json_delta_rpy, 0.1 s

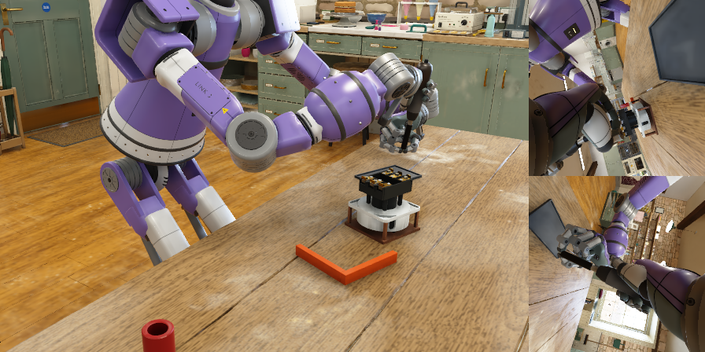R 540 213 993, 60 70 -39, -73 68 9, 0, tips 64 96 79, 21 34 79, 5 30 66, -11 29 67. L 485 186 870, 59 -74 -33, 77 64 -6, 0, tips 18 -40 106, 19 -54 106, 7 -45 63, -10 -43 56. Base. Camera 880 -953 1254, -53 77 -36, 82 57 0

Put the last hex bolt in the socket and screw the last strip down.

{}
